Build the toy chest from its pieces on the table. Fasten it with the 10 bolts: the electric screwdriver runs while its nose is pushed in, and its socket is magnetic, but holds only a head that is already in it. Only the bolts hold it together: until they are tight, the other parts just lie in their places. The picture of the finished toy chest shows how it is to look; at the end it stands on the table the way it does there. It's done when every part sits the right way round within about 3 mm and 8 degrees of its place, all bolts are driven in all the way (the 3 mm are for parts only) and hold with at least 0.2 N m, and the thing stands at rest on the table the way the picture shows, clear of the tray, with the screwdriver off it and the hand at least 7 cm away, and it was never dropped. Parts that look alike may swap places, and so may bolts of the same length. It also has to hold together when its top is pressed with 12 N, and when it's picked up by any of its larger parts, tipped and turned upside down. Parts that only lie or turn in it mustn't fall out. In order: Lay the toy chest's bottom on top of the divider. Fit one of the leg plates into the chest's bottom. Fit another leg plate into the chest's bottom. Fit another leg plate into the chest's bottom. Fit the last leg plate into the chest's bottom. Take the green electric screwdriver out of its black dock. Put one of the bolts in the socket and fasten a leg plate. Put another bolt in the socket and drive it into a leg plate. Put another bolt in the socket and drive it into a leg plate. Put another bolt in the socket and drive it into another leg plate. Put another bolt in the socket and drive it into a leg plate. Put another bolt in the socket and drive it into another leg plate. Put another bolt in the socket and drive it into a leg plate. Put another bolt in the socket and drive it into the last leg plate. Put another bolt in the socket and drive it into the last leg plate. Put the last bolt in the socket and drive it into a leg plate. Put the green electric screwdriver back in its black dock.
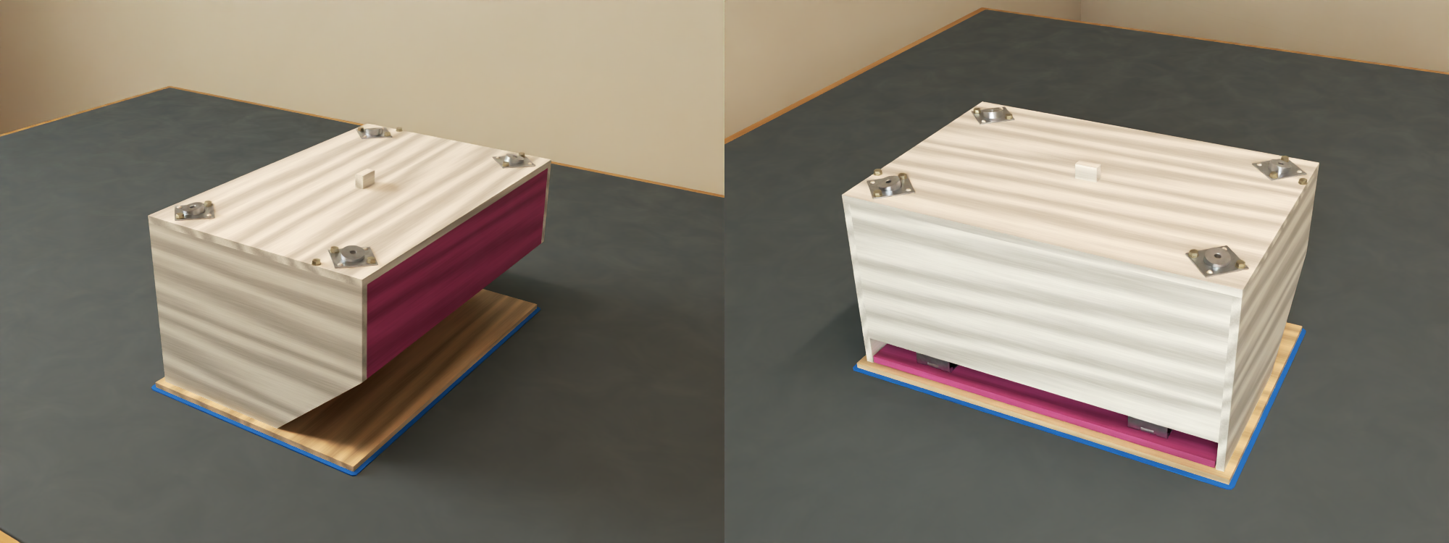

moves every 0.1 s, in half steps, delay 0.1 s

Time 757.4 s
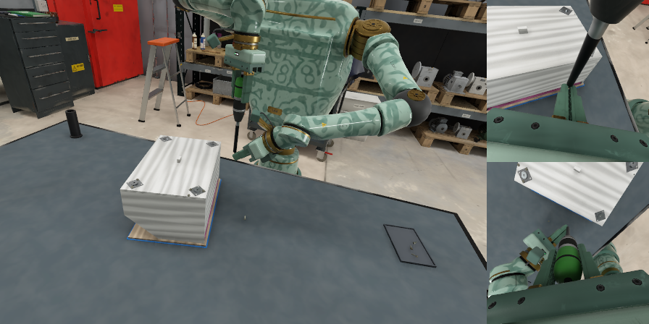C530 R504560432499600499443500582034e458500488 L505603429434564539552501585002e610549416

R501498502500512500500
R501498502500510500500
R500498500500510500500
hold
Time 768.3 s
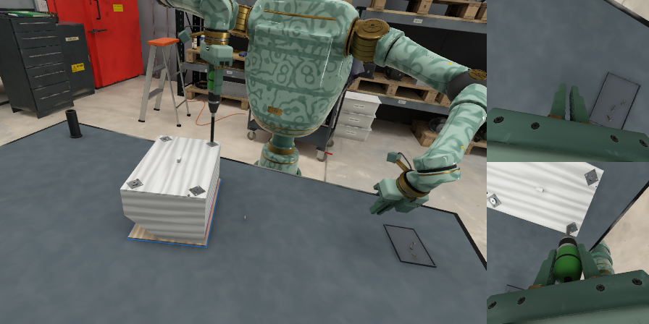C530 R485561449500600500451500587034e440500505 L609619395490592538599511500008e651535428

L599538470493530490500
L594546471495532491500
L586554474495532491500
L571558478495528491500
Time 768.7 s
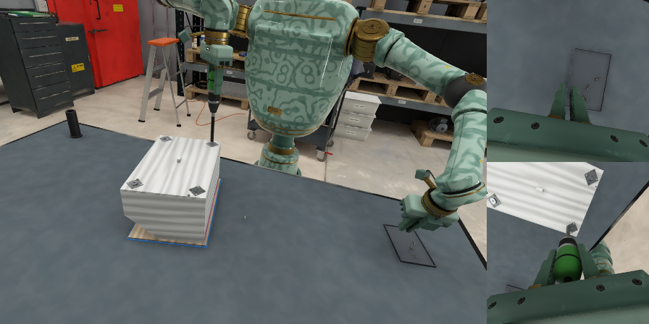C530 R485561449500600500451500587034e440500505 L631631388505594535597504475008e649540428

L550554485496522493500
L527542494498516494500e476520491
L510528497499510496500
L501512498
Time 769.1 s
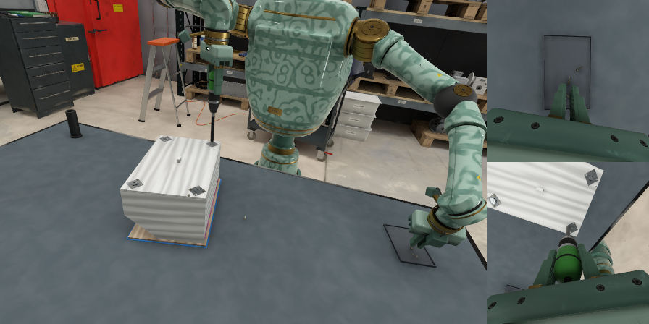C530 R485561449500600500451500587034e440500505 L636638387511593534594501466008e644545426

hold
L501500502
hold
hold
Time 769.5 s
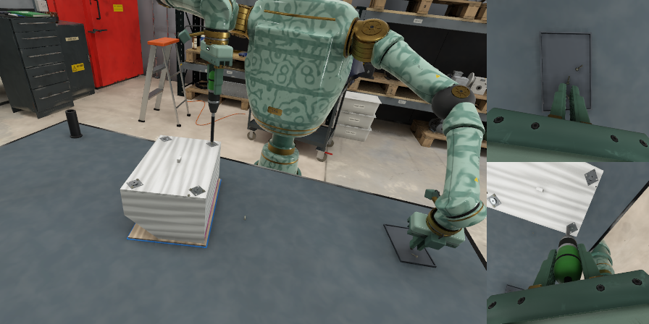C530 R485561449500600500451500587034e440500505 L636639387511594534594501465008e644545426

hold
hold
hold
hold
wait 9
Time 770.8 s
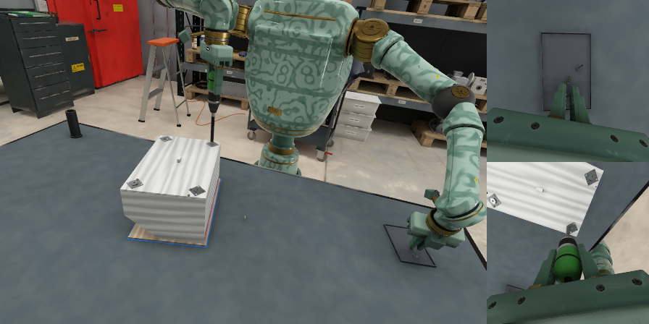C530 R485561449500600500451500587034e440500505 L636639387511594533594501465008e644545426

hold
hold
hold
hold
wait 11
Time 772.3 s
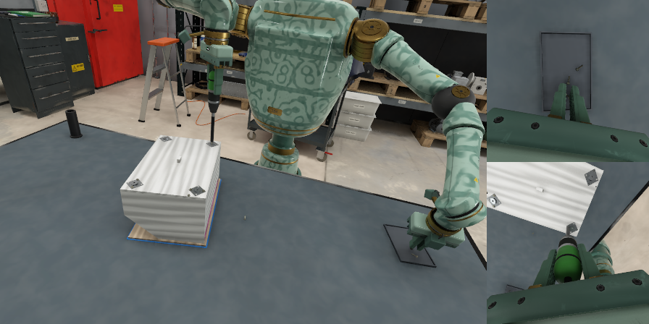C530 R485561449500600500451500587034e440500505 L636639387511594533594501465008e643545426

hold
hold
hold
hold
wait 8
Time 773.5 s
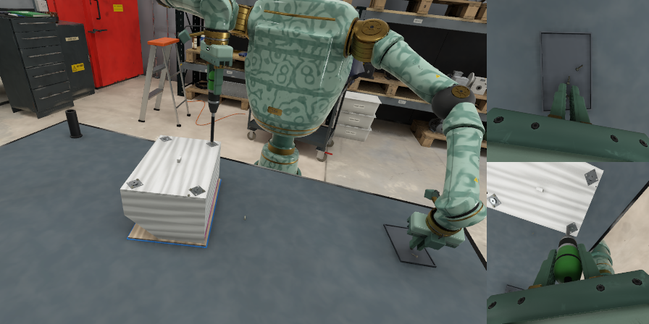C530 R485561449500600500451500587034e440500505 L636639387511594533594501465008e643545426

hold
hold
hold
hold
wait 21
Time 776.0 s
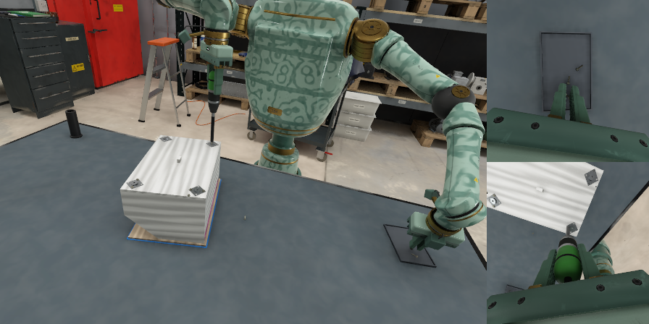C530 R485561449500600500451500587034e440500505 L636639387511594533594501465008e644545426

hold
hold
hold
hold
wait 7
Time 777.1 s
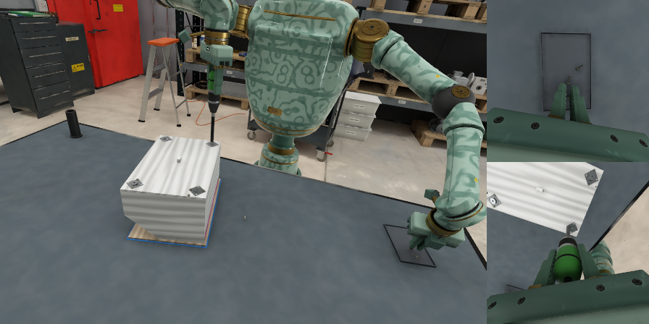C530 R485561449500600500451500587034e440500505 L636639387511594533594501465008e644545426

hold
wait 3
R502498501 L501500504
R502500501 L502502508
R502502501 L507504515
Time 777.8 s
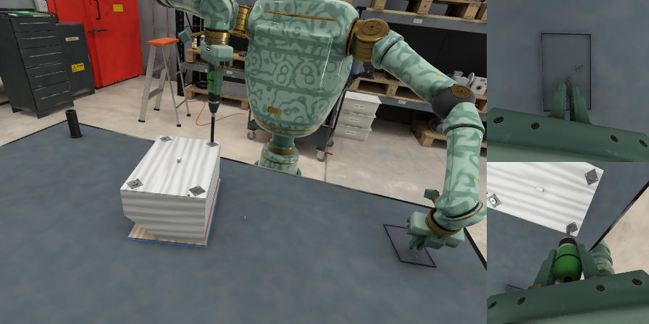C530 R486561449500600500451500587034e440500505 L636639388511594534594501465008e644545426

R501502502 L508504519
R501502502 L508506520
L508508519
R500500500 L507510515
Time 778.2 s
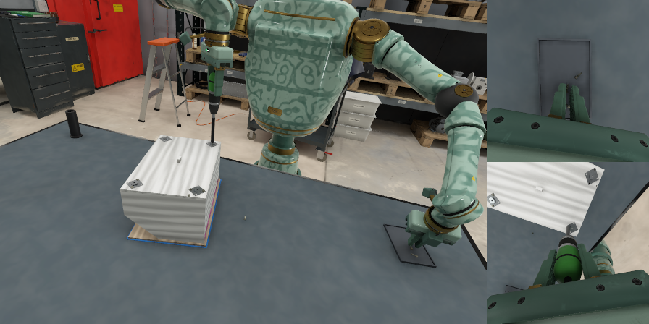C530 R486562449500600500451500587034e440501505 L638641392511594533594501465008e647544428

L503512510
R500502500 L502514506
L501512502
R500504500 L500508500
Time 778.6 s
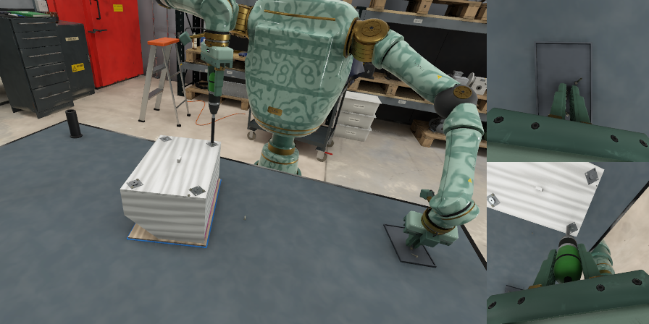C530 R486562449500600501451500587034e440501505 L638644393511594534594501466008e646545428

hold
hold
R500502500
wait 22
L498502501500500500492
R500500500
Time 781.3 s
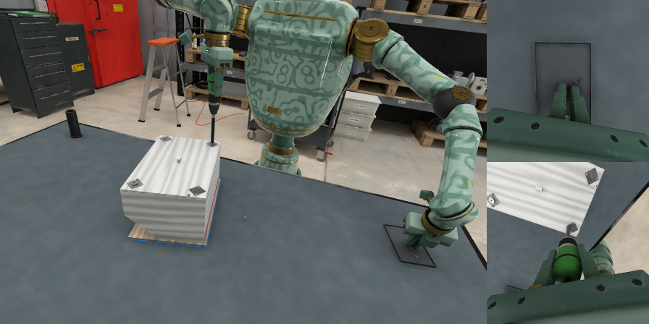C530 R486562449500600500451500587034e440501505 L638644393512594533594501466001e646546428

hold
R498500501
hold
R498500499
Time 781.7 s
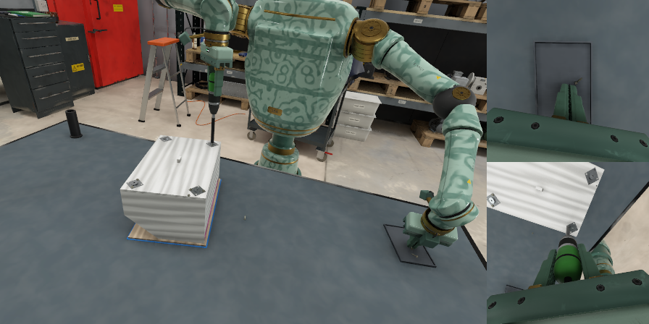C530 R485562449501600500451500587034e440501505 L638644393512594533594501466002e646546428

hold
R499502498
R502500499
hold
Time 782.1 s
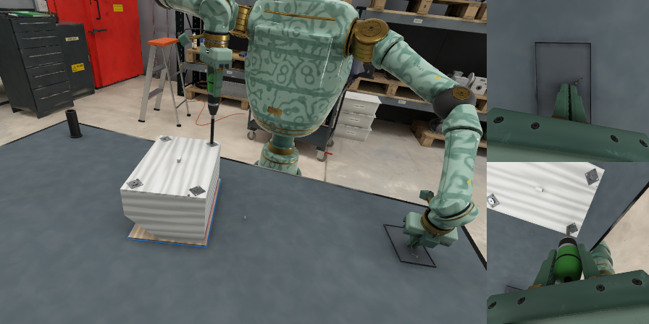C530 R485563449500600501451500587034e440501505 L638644393512593534594501466002e646546428

hold
R501498502
hold
hold
hold
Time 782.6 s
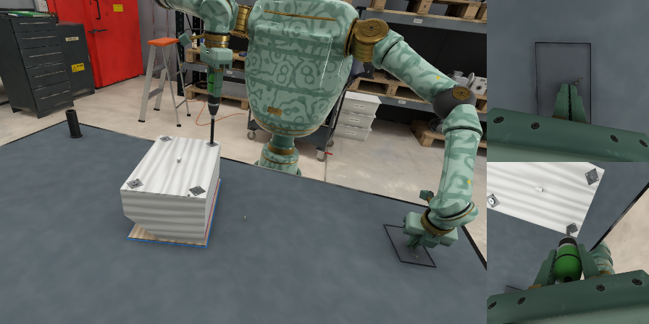C530 R485563449500600500451500587034e440501505 L638644393512593534594501466002e646546428

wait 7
R502502499 L500494500
R502508499 L500484500
R501510502 L496468501499504504500
R501508502 L493456504503510510500
R501510502 L478444509505516517500
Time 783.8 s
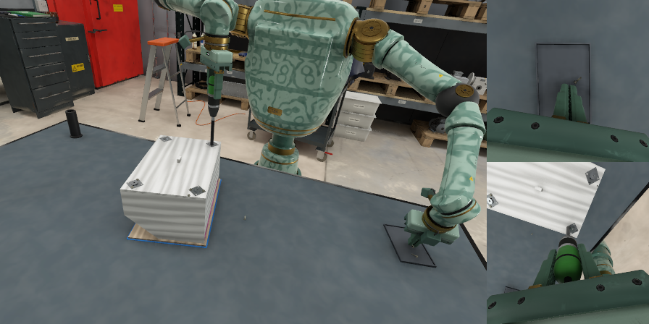C530 R485564449500600500451500587034e440502504 L638639393510594533593502463002e650542429

R500512500 L462438512508522525500
R500512500 L444438515508524527500
L431446521509524529500
L424454523507526529500
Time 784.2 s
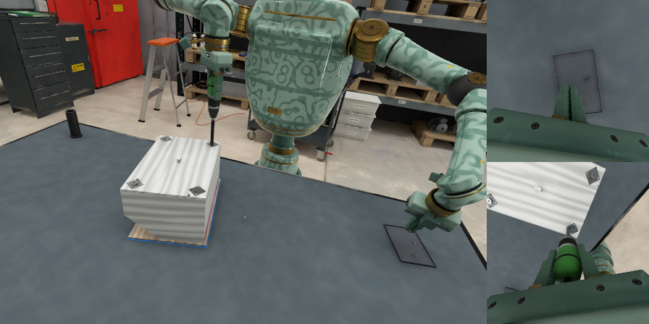C530 R485565449500600500451499587034e440502504 L629626396500593536584519450002e655535431

L421460522505526530500
L417466523503524530500
L415470524502524529500
L415472524502524529500
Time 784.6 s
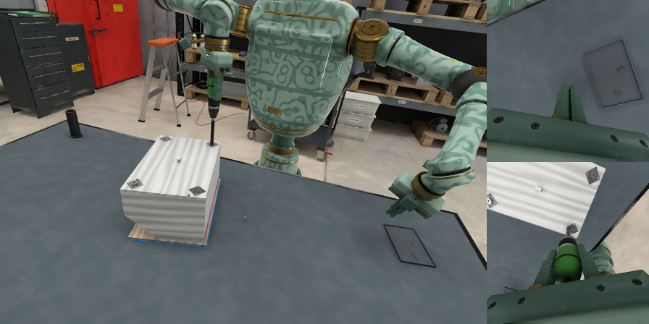C530 R485565449500600501451499587034e440502504 L612618401488591540567537436002e655534431

L413474524501524531500
R500508500 L413478523499524532500
L413480523497524530500
L411482523497522530500
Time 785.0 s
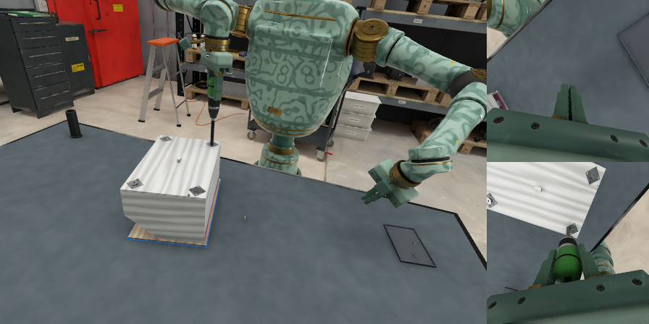C530 R485565449500600501451499587034e440502504 L594613406476587543545549426002e653536429

R500508500 L413482523497522530500e479510487
L413482523495522531500
L413484523493522531500
L413486523493520531500
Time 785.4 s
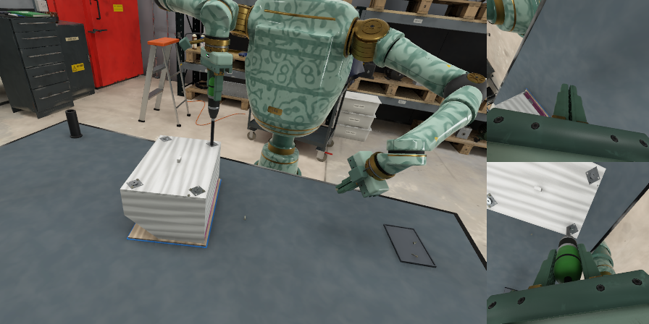C530 R485565449500600501451499587034e440502504 L573609412463581545517554418002e648539427

R500508500 L413486523493520531500
L413486524491520532500
L413488524489520533500
R501508502 L413488524488518531500
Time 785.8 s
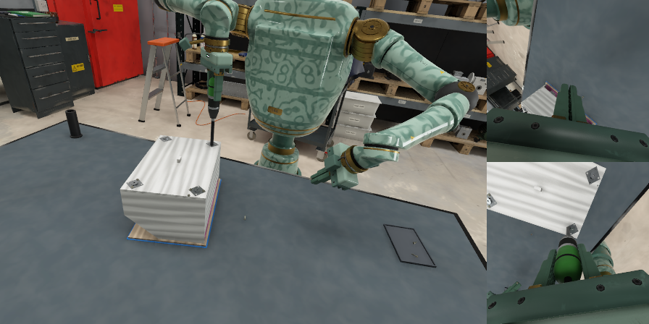C530 R485565449500600501451499587034e440502504 L557606416453575547495550414002e641545425

L413490523488518531500
L413490524487516531500
R500508500 L413490524487516531500
L413490524485516532500e457530496
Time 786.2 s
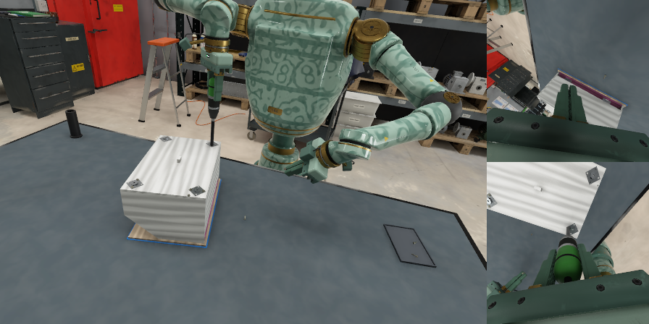C530 R485565449500600500451499587034e440503504 L538604422443568547473539412002e633553424

L413492523485514532500
R500508500 L413492523483514532500
L413494524483514532500
R501508502 L417496523484512530500
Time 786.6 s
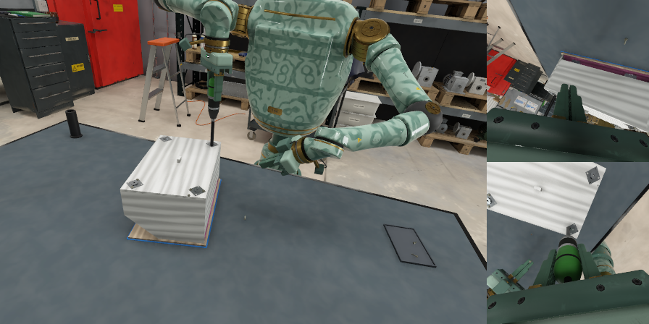C530 R485566449500600501451499587034e440503504 L520602427434558547455520413002e622560424

L423496522483510526500
R500508500 L444498515486506521500
R500508500 L469498509491504513500
L489500504496500507500
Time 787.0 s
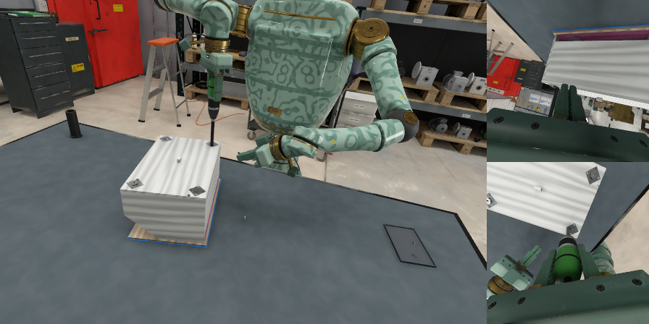C530 R485566449500600501451500587034e440503504 L506602431428551547447503415002e614566427

L495500504
L497502503500500500500
hold
L498500501
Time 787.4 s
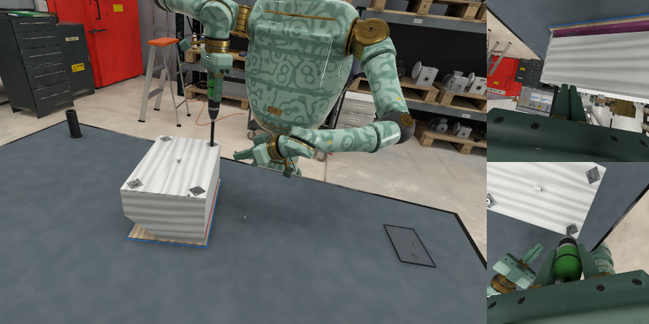C530 R485566449500600500451500587034e440503504 L505602432427550546447500415002e613566427

hold
hold
hold
hold
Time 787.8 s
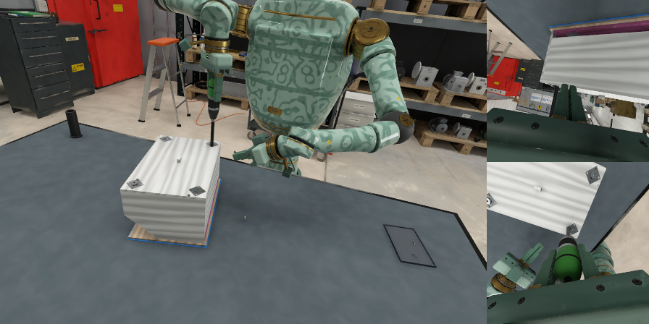C530 R485566449500600500451500587034e440503504 L505602432427550546447500415002e613566427

hold
L498500501
hold
R500502500
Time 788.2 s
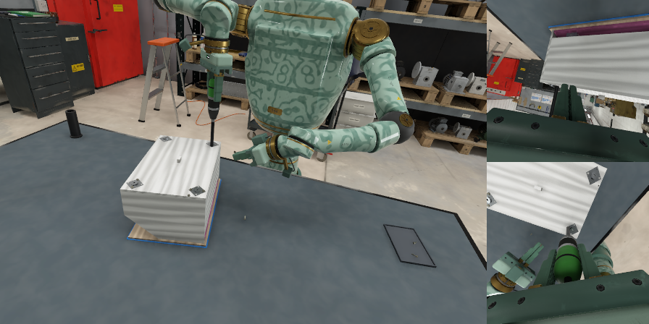C530 R485566449500600500451500587034e440503504 L504602432427550546447501415002e613567427

R500494500
R501486502
R501480502
R501462502
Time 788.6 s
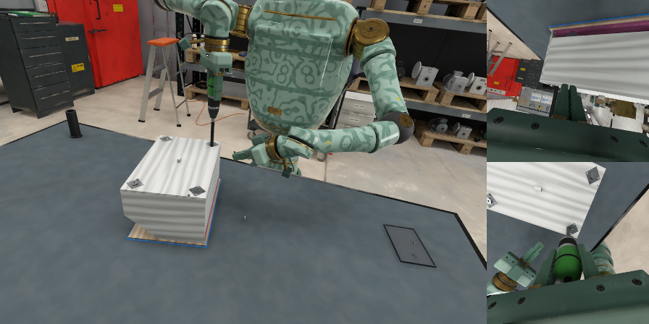C530 R485565449500600500451500587034e440501505 L504602432427550546447501415002e613567427

R501450502 L502498501
R501456502
R500468500
R500482500
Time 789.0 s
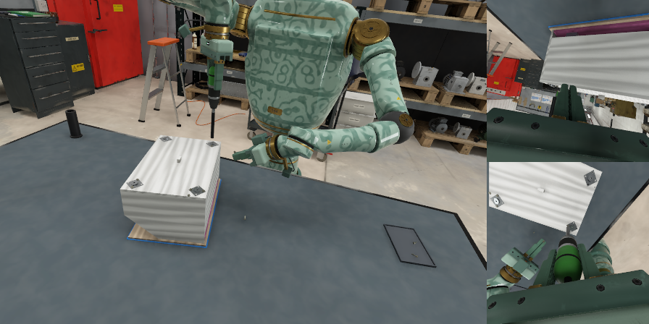C530 R485556449500600500451500587034e441496506 L504602432427550546447501415002e613566427

hold
hold
hold
hold
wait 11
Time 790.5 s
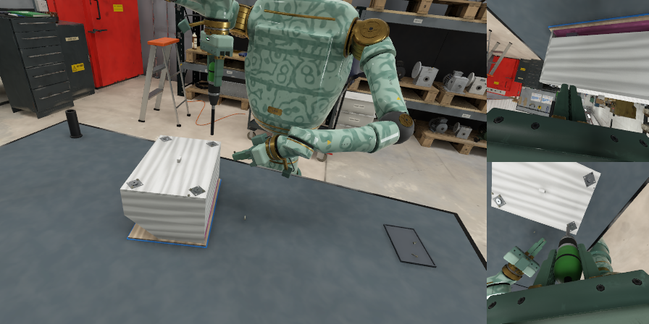C530 R485555449500600500451500587034e441496506 L504602432427550546447501415002e613566427

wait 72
R504496499
R512494490500498500500
R523490478499492498500
R536488462499486498500
R549488447498482501500e545510449
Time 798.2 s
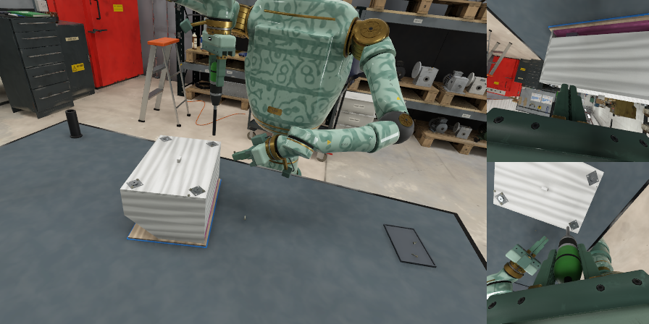C530 R488554446501600500448500585034e445496501 L504602432427550546447501415002e613566427

R558490438498478501500 Le499496498
R557496441498480499500
R543504457498484499500
R526516477498490499500
